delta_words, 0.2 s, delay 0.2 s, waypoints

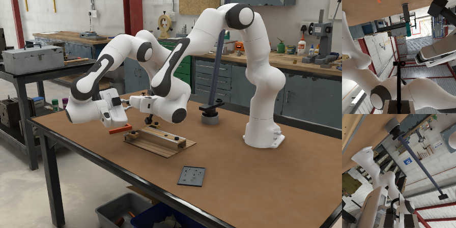R -209 477 1529, 91 -4 42, -36 -60 72, 13. L -132 439 1509, -57 -4 82, -80 -19 -56, 5. Camera 686, 0 33 95, 100 1 0

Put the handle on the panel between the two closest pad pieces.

R left 9 down 1 near 4 tipaway 0 L right 0 close 1
